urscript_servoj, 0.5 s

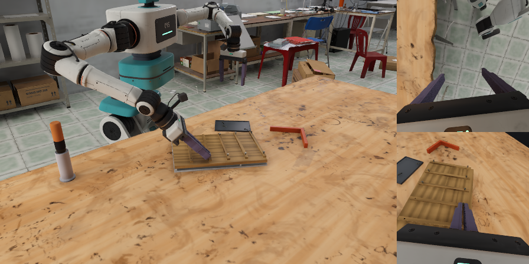R joints 92 94 -116 106 -76 27 -30, 472 -433 44, 60 30 -74, 45 -89 1, 6. L joints 103 67 -114 122 -92 77 -50, 376 299 62, 0 1 -100, -97 23 0, 116. Torso joints 301. Base. Camera 751 -1279 580, -30 84 -45, 94 34 0
servoj([1.6002, 1.6458, -2.0254, 1.8420, -1.3209, 0.4639, -0.5255]) # right
rq_move(243) # right
servoj([1.8024, 1.1774, -1.9961, 2.1228, -1.6123, 1.3474, -0.8745]) # left
rq_move(24) # left
set_torso([0.301])
set_base([0.000, 0.000, 0.0000])

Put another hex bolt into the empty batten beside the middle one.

servoj([1.5987, 1.6424, -2.0290, 1.8335, -1.2938, 0.4622, -0.5467]) # right
rq_move(213) # right
set_base([0.000, 0.000, -0.0002])
